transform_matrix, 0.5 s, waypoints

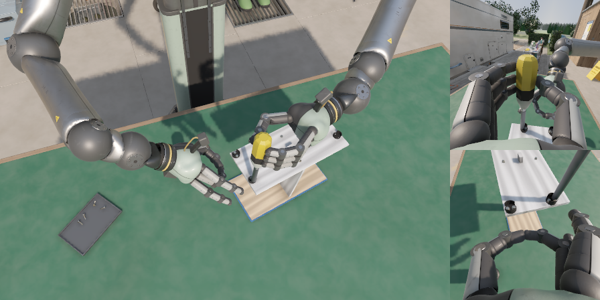R 549 -115 945, 13 78 -61, 99 -6 13, 0, tips 0 -8 128, 23 77 145, 0 4 130, -23 78 145. L 608 -53 1110, 26 -97 2, -97 -26 -1, 27, tips 0 24 145, 23 -20 146, 0 -20 146, -23 -20 147. Base. Camera 863 -233 1634, -46 18 -87, 33 94 2
right matrix: -0.065 0.990 0.125 0.549 0.620 -0.058 0.782 -0.115 0.782 0.128 -0.610 0.945; gripper: 0.000; thumb: 0.000 -0.008 0.128; index: 0.023 0.077 0.145; middle: 0.000 0.004 0.130; ring: -0.023 0.078 0.145
left matrix: -0.019 -0.966 0.257 0.608 0.015 -0.257 -0.966 -0.053 1.000 -0.014 0.019 1.110; gripper: 0.027; thumb: 0.000 0.024 0.145; index: 0.023 -0.020 0.146; middle: 0.000 -0.020 0.146; ring: -0.023 -0.020 0.147
base: 0.000 0.000 0.000

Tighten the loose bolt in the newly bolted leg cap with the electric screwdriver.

right matrix: -0.059 0.990 0.126 0.549 0.611 -0.064 0.789 -0.116 0.789 0.124 -0.602 0.944; thumb: 0.000 -0.004 0.126; index: 0.023 0.077 0.146; middle: 0.000 -0.003 0.126
left matrix: -0.026 -0.966 0.258 0.608 0.008 -0.259 -0.966 -0.053 1.000 -0.023 0.015 1.110; gripper: 0.012; thumb: 0.000 -0.001 0.134; index: 0.023 -0.008 0.142; middle: 0.000 -0.007 0.142; ring: -0.023 -0.007 0.143
base: 0.000 0.000 0.001
